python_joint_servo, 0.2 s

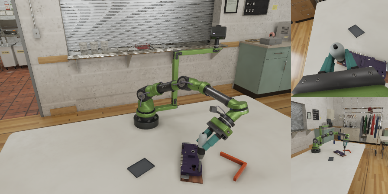R joints -36 61 -27 42 -64 119 -111, 533 93 180, 2 -76 -65, -100 -1 -2, 35. Camera 1160 -344 725, -88 26 -40, 29 96 -2
arm.servo_j([-0.620, 1.061, -0.465, 0.735, -1.118, 2.070, -1.932])
arm.gripper.move(0.035)

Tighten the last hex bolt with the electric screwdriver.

arm.servo_j([-0.618, 1.061, -0.459, 0.744, -1.110, 2.057, -1.918])
arm.gripper.move(0.026)
